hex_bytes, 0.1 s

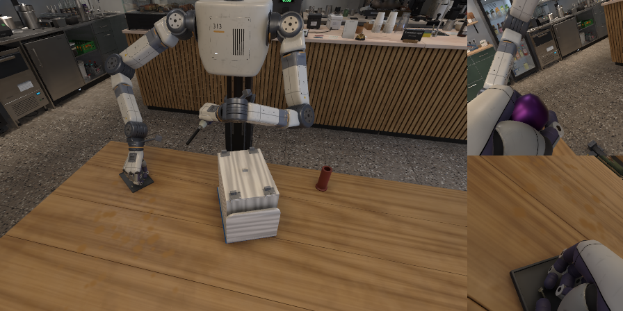R -394 713 726, 9 100 -1, -14 1 -99, 4, tips 17 33 106, 18 61 107, 6 44 74, -10 40 66, -21 39 59. L -92 474 823, -12 87 48, 83 36 -44, 0, tips 36 -64 103, 19 -34 73, 5 -34 72, -9 -31 64, -21 -31 62. Base. Camera 712, 0 62 79, 100 0 0

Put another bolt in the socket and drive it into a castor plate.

800800800800800800FEF8018207E78017E67E78008008008008027F1800800800800800800800800800FFF800800800800800800800800800800800800800800800800800800
